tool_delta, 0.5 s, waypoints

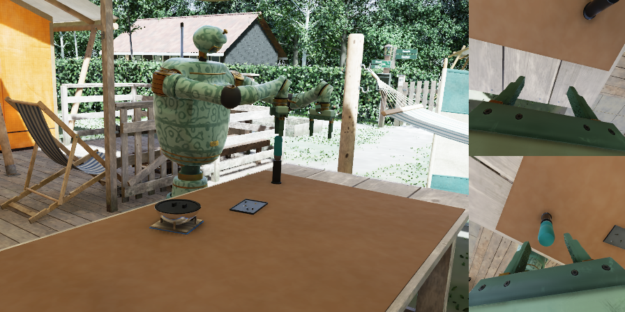R 210 284 1946, 0 100 0, 14 0 -99, 67. L 419 306 2049, 0 100 0, -80 0 60, 84. Base. Camera 522, 1 20 98, 100 -3 0

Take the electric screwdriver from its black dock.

R500500555500500500487 L501501499500501500500 B500500500
